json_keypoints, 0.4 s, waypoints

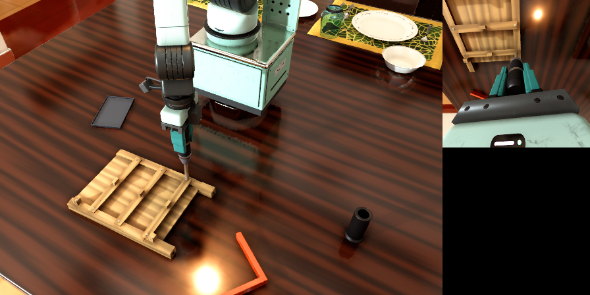R 393 51 169, 0 0 -100, -99 -16 0, 31. Camera 919 451 813, -61 -34 -71, -49 87 0
{"arm": {"points": [392.8, 51.1, 289.4, 417.7, 55.5, 169.3, 367.4, 47.2, 169.4]}}

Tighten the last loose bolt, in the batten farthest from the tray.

{"arm": {"points": [392.0, 50.3, 285.4, 401.5, 52.5, 165.3, 381.8, 49.2, 165.4]}}
